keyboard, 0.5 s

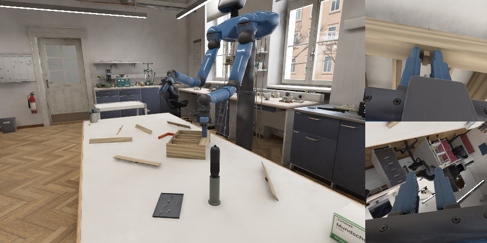R -144 131 1510, -26 48 -83, 84 -32 -45, 26. L 132 398 1307, 0 100 0, -21 0 -98, 20. Base. Camera 501, 0 23 97, 100 2 0

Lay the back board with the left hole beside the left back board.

L> d1 r25 s2 q1
